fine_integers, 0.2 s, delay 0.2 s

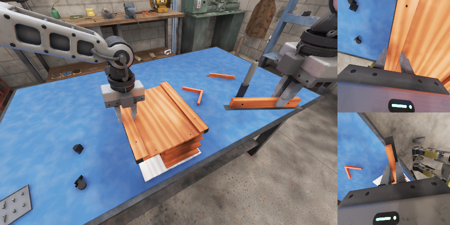R 388 -283 1049, 0 0 -100, -100 -3 0, 12. L 428 139 939, -6 10 -99, 45 -89 -12, 35. Base. Head 0 45. Camera 121 0 1268, 71 0 -71, 0 -100 0
38754,-28349,104890,-22503,21876,45,1161,42824,13914,93893,-29414,-7037,572,3457,0,0,0,-15,7840

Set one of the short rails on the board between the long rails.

38779,-28324,104901,-22504,21875,49,0,42909,14023,93922,-29430,-7049,453,4571,1,1,2,-45,7840
